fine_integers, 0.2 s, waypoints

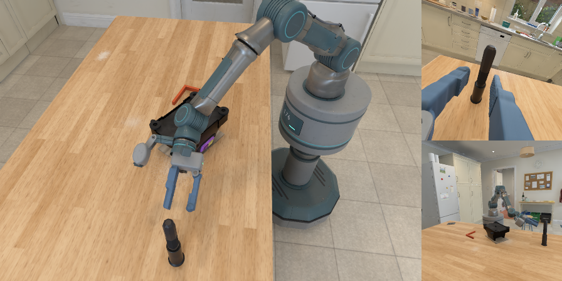R 798 336 185, 53 77 -35, 83 -56 2, 44. Base. Camera 847 727 858, -26 -62 -74, -92 38 0
79822,33606,18454,-19609,-10589,-13705,4363,0,0,0

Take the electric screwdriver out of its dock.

80850,35855,17813,-19771,-10083,-13894,4362,-1,0,1
